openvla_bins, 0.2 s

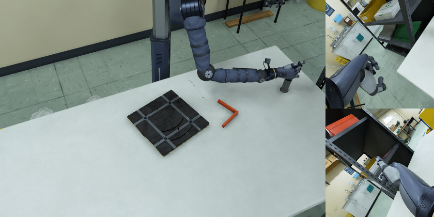R 739 -254 1770, 71 -60 38, 69 47 -56, 0, tips 64 96 80, 22 46 80, 5 39 74, -11 38 75, -30 53 81. L 658 -599 1928, 1 64 77, -100 -1 2, 12, tips 17 -27 106, 17 -67 108, 7 -43 75, -10 -40 66, -22 -39 60. Base. Camera 1369, 0 -64 -77

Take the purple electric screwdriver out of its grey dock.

129 128 128 128 128 128 0 128 128 128 128 128 128 128 127 127 128 128 128 129 128 128 128 128 128 128 128 128 34 128 128 128 128 128 128 128 128 128 128 128 128 128 128 128 128 128 128
